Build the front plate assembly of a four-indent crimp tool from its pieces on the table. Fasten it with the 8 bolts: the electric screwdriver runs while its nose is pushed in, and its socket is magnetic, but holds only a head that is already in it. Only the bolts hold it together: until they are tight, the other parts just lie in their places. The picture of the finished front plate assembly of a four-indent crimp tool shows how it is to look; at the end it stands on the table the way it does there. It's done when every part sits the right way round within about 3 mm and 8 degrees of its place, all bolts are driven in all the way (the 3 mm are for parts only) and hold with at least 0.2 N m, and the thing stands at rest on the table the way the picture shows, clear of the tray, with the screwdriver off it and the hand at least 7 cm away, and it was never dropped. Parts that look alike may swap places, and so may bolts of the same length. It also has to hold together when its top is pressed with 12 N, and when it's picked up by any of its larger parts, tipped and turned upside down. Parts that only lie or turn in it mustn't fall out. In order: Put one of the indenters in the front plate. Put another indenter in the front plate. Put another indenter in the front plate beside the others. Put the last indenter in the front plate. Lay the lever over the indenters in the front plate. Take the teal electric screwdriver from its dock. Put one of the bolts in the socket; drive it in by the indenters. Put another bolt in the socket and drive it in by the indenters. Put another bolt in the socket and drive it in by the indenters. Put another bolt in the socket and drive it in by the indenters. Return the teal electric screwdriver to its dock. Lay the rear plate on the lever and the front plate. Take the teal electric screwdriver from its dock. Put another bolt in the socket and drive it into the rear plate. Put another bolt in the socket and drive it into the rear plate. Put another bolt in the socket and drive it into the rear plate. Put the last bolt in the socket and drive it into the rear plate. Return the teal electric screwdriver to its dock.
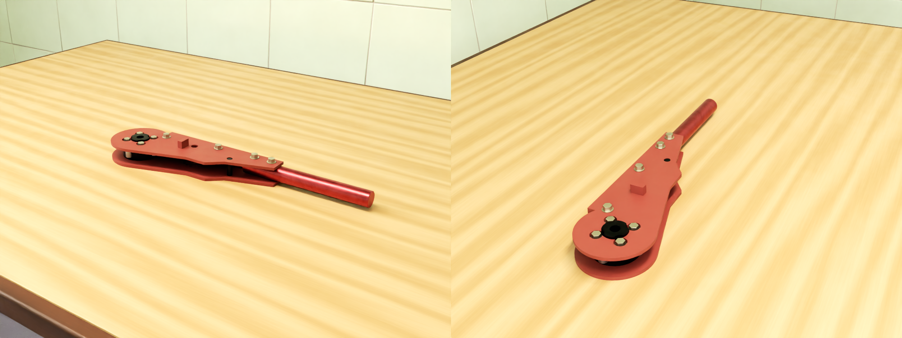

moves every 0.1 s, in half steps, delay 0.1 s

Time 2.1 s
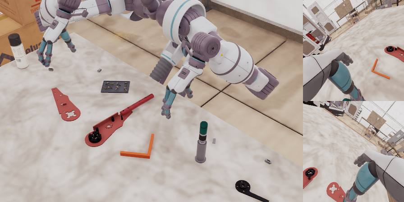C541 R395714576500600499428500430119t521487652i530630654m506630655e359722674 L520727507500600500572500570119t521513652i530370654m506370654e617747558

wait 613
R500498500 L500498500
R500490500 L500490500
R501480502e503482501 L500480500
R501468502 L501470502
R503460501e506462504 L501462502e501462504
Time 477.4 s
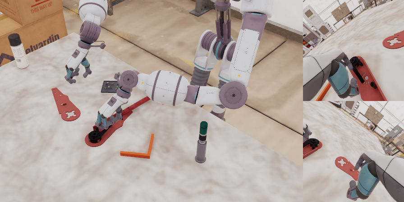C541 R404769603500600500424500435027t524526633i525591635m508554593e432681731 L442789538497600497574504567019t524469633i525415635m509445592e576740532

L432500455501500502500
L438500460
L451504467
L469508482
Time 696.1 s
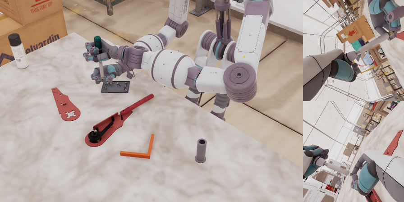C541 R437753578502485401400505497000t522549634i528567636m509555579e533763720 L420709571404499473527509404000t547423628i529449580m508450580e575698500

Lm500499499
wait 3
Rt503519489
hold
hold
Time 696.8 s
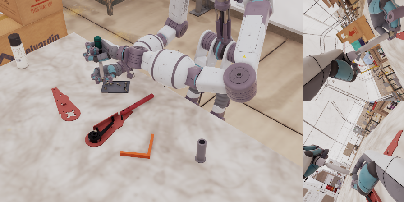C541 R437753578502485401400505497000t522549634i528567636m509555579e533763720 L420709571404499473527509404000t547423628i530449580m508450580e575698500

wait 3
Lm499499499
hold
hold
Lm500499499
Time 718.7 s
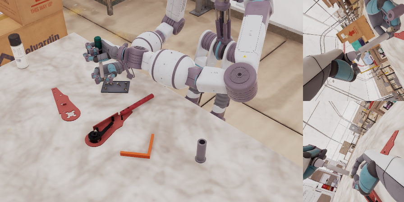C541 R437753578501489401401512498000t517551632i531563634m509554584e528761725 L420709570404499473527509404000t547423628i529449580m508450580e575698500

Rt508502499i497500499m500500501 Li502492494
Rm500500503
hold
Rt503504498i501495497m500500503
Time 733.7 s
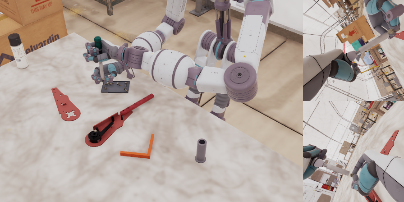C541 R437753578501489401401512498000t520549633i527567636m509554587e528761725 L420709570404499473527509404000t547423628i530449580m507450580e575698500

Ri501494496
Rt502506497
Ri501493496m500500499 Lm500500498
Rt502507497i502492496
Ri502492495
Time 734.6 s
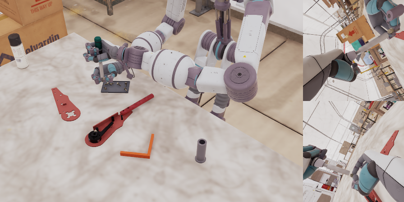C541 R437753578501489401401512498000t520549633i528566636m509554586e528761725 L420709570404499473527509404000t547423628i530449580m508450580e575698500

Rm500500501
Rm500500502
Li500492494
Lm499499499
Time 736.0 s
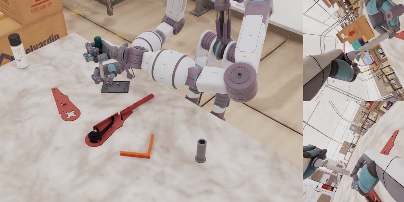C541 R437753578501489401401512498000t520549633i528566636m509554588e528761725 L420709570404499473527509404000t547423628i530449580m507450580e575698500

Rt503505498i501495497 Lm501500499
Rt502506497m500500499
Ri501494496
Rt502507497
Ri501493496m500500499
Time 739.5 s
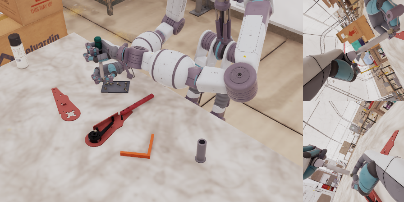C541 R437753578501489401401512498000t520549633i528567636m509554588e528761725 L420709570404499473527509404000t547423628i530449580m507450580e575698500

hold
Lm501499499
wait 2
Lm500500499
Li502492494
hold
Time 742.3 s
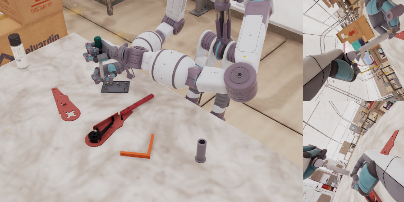C541 R437753578501489401401512498000t520549633i528567636m509554588e528761725 L420709570404499473527509404000t547423628i530449580m508450580e575698500

hold
Lm500500499
Li501492494
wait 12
Li500492494m499499499
hold
hold
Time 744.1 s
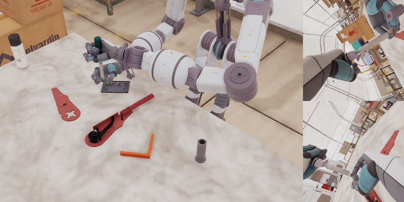C541 R437753578501489401401512498000t520549633i528567636m509554588e528761725 L420709570404499473527509404000t547423628i529449580m507450580e575698500

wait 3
Li502492494m501500498
L500496500
L502488499
L502478499m500500499
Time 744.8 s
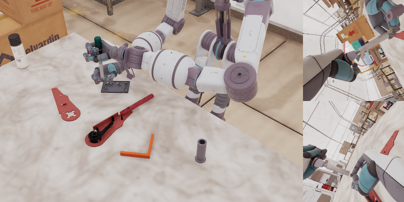C541 R437753578501489401401512498000t520549633i528567636m509554588e528761725 L420708570404499473527509404000t547423628i530449580m508450580e575697500

L500472500
L500470500
L500476500
L500482500
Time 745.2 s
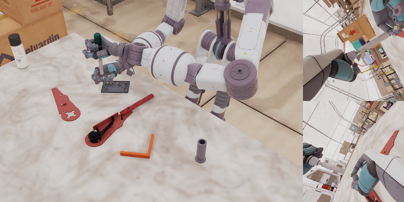C541 R437753578501489401401512498000t520549633i528567636m509554588e528761725 L420703570404499473527509404000t547423628i530449580m508450580e574692498

L500490500
hold
hold
R500500500
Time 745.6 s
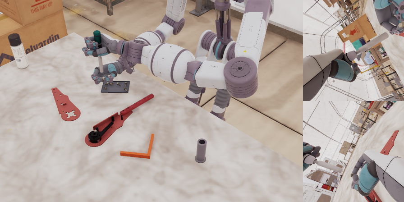C541 R437753578501489401401512498000t520549633i528567636m509554588e528761725 L420701570404499473527509404000t547423628i530449580m508450580e574690497

Lm500499500
hold
hold
hold
Lm500500499
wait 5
Li500492494
hold
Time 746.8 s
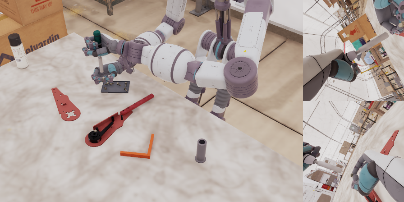C541 R437753578501489401401512498000t520549633i528567636m509554588e528761725 L420701570404499473527509404000t547423628i530449580m508450580e574690497

hold
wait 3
Li502492494
hold
hold
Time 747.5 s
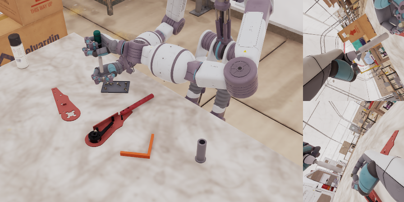C541 R437753578501489401401512498000t520549633i528567636m509554588e528761725 L420701570404499473527509404000t547423628i530449580m508450580e574690497

hold
R500500504 L503500497m500500498
R499500515 L510504492502496499500
R499504530503498501500 L520510484502492499500
R503508546510496505500 L535518474499490498500e532496488
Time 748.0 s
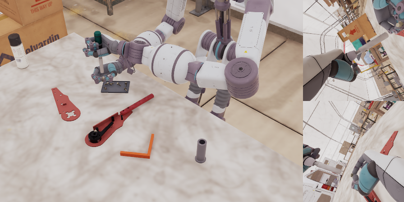C541 R437753581501490400401512498000t520549633i528567636m509554588e528760728 L422702569404499471529510405000t547423628i530449580m508450580e576691497

R503512552519492510500 L546526463499486498500m500499499e544498486
R504516545527488513500 L556532457499482498500e557506487
R505518536533486513500 L562536449500480500500e564512489
R505516530535486514500 L566536443500478500500
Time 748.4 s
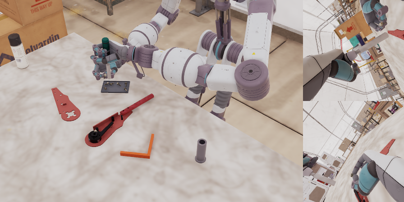C541 R438757590507505400400505493000t520549633i528567636m509554588e521752741 L432707561408499462538509408000t547423628i530449580m508450580e584692495

R507518529536486516500 L569540444502478499500e570516493
R509516529534486517500 L569538446502478499500
R511516528535486514500e395402557 L564536450500480500500e566516499
R507518529535486514500 L556532455500482500500
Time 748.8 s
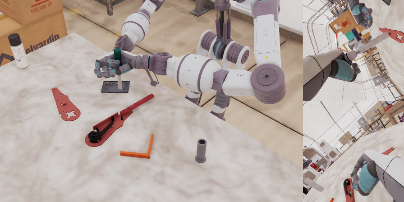C541 R440762597515533407402497483000t520549633i528567636m509554588e496732758 L447716548415499447553509415000t547423628i530449580m508450580e602696494

R506520528536486516500 L542524463500484500500
R508522527535484514500e395396523 L531520473501488497500i500491495m500499500
R510518526535484514500 L520510484
R508518527535486514500 L510504492
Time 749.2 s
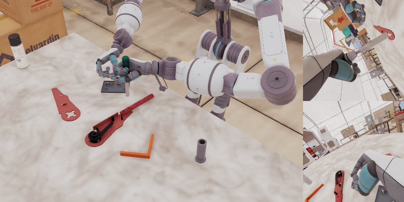C541 R442767603519556420405491472000t520549633i528567636m509554588e476712763 L455720542420499441559509420000t547423628i529449580m508450581e609698494

R510520526536486516500i501495497 L503502497502498499500
R510520526536486516500t503505498m500500499 Lm500500499
R510520526538484516500t502506498i501494497 Li502492494
R510520526537484514500t502506497i501494496
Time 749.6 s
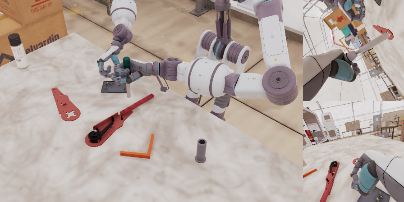C541 R443772609518574435408489462000t520549633i528567635m509554588e465699763 L455720542420500440560509420000t547423628i529448580m508450581e610698495

R507520525535486514500t502507497i501493496m500500499 Lm500500498
R509520524535486514500
R512520525535486514500t502508496i501492495m500500499
R510520526537486514500m500500499 Lm500500499
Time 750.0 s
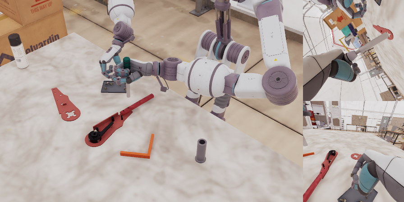C541 R445777616513591461415491449000t520549633i528566635m509554587e455689758 L455720542420500440560509420000t547423628i530449580m508450580e609698495

R512524525535486514500i502491495m500500498
R511524524536486516500t502509495i502490494
R514528525535486514500
R513534523535486512500t502508497i501493496e493528477
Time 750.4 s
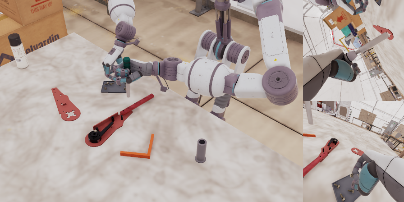C541 R447783622506599485421495439000t519550633i528566635m509554585e453692755 L455720542420500440560509420000t547423628i530449580m508450580e609698495

R509542518528488513500t504505498i501495497
R504546509518494508500t504504498i500497498m500500501
R502546506508498503500i500497498m500500502
R501540502m500500503
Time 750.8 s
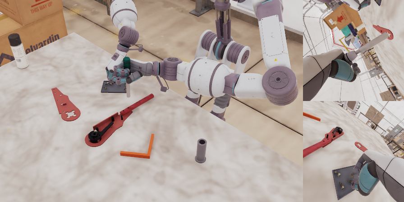C541 R448792625500600499424500435000t520549633i528566635m509554586e454699752 L455720542420500440560509420000t547423628i530449580m508450580e609698495

R501530502
R502514499500500500500i501496498 Li501492494
Ri501495497
Rt502505498
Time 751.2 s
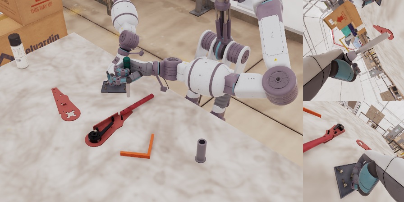C541 R448796625500600499424500434000t520549633i528567635m509554588e455701751 L455720542420500440560509420000t547423628i530449580m508450580e609698495

Rt502506498i501494497m500500499
Rt502506497i501493496
Rt502507497
R500502500i502492496m500500499
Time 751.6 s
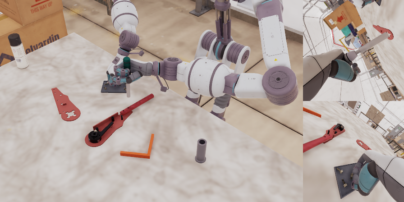C541 R448796625500600499424500435000t520549633i528566635m509554587e455701751 L455720542420500440560509420000t547423628i530449580m508450580e609698495

R500506500t502508496i502492495
R500500500i502491495m500500499
Rt502509496m500500499
Rt503506498i501494497
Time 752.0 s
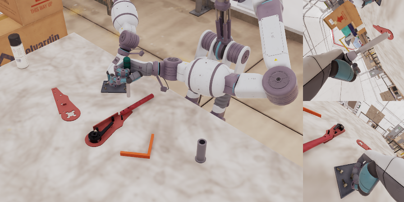C541 R448796625500600500424500435000t520549633i529566635m509554586e455701751 L455721542420500440560509420000t547423628i530449580m508450580e609699495

Rt504504498i500497498
Rm500500501
Rm500500502
hold
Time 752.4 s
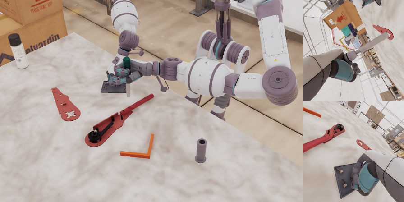C541 R448796625500600499424500435000t520549633i528566635m509554586e455701751 L455720542420500440560509420000t547423628i530449580m508450580e609698495

Rm500500502
Rt501502499i500498499m500500501
Rt500501500i500499500m500500499
Rt500499500i500501500
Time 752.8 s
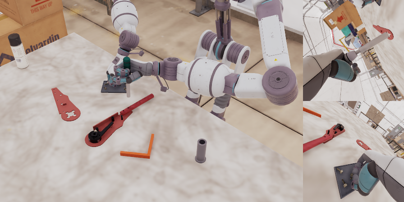C541 R448796625500600499424500435000t521549633i528567636m509554588e455701751 L455720542420500440560509420000t547423628i530449580m508450580e609698495

Rt500499500
Rt500499500i500501500
Rt500498500i500502500
Rt501495500i500505500m500500501
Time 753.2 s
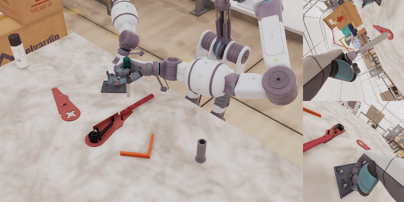C541 R448796625500600499424500435000t520548633i528568636m509554587e455701751 L455720542420500440560509420000t547423628i530449580m508450580e609698495

Rt502492500i499508500m500500504
Rt503494500m500500505
hold
Rm499500502 Lm500499500
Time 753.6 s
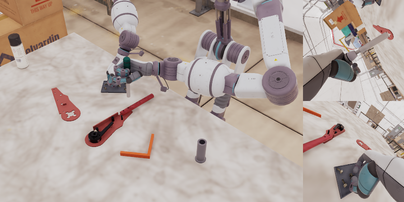C541 R448796625500600499424500435004t523541633i527576636m509554591e455701751 L455720542420500440560509420000t547423628i530449580m508450580e609698495

hold
R500496500m500500501
R501486497m500500501
R499476503
R496470512 Lm500500499
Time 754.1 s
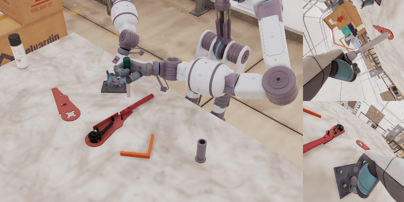C541 R448794625500600499424500435005t524540633i527576636m508554593e454700752 L455720542420500440560509420000t547423628i530449580m508450581e609698495

R493472520
R493480522
R496488517 Lm500500498
hold
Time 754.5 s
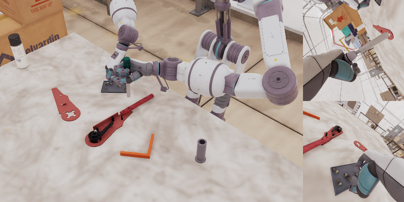C541 R447789629500600499424500435005t524540633i527576636m508554593e453694754 L455720542420500440560509420000t547423628i530449580m508450580e609698495

hold
hold
hold
hold
Lm500499499
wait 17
Li501492493m501500500
hold
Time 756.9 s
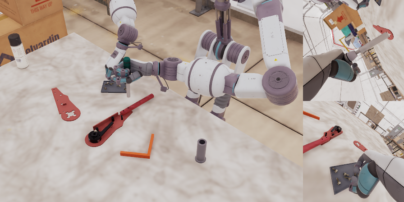C541 R447789629500600499424500435005t524540633i527576636m508554593e453693755 L455720542420500440560509420000t547423628i530449580m508450580e609698495

hold
Lm500500499
Li501492494
Lm499500499
hold
hold
Lm500499499
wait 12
Lm500500499
hold
hold
hold
hold
hold
hold
R501502497
R503510490
R504518481
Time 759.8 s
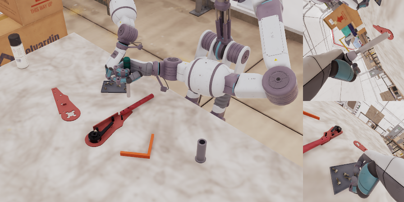C541 R447789629500600499424500435005t524540633i527576636m508554593e453694754 L455720542420500440560509420000t547423628i530449580m508450580e609698495

R506524476
R505526479
R504528488
R502524495
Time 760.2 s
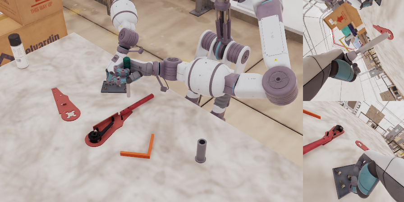C541 R448794625500600500424500435005t524540633i527576636m508554593e455702751 L455720542420500440560509420000t547423628i530449580m508450580e609698495

R500522500 Li501492495
R498516501
hold
hold
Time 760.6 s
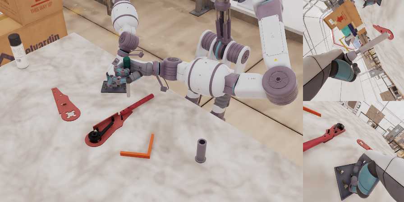C541 R448798624500600499424500435004t524541632i527576636m508554593e456704751 L455720542420500440560509420000t547423628i530449580m508450580e609698495

Rt501499501
hold
hold
Rt500498502 Li501492494
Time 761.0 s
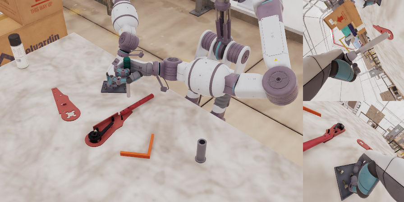C541 R448798624500600499424500435004t524541632i527576636m508554593e456704751 L455720542420500440560509420000t547423628i530449580m508450580e609699495

R500506500
R500508500
R500500500t500497503
Rt499497503
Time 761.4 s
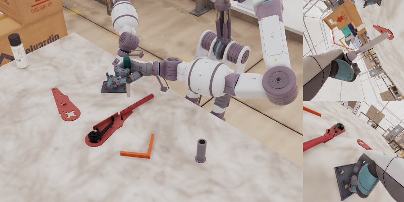C541 R448798624500600499424500435003t525542632i527576636m508554593e456704751 L455720542420500440560509420000t547423628i530449580m508450580e609699495

Rt499497503
Rt499497502
hold
hold
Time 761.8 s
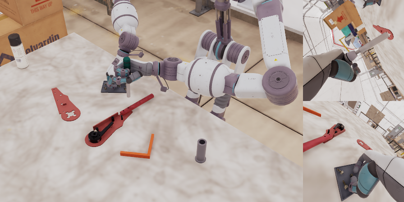C541 R448797624500600499424500435005t524540634i527576636m508554593e455704751 L455720542420500440560509420000t547423628i530449580m508450580e609698495

R501504502
Rt499498501
R501498504
R500488504
R497478510
R496468517501502502500t500501499
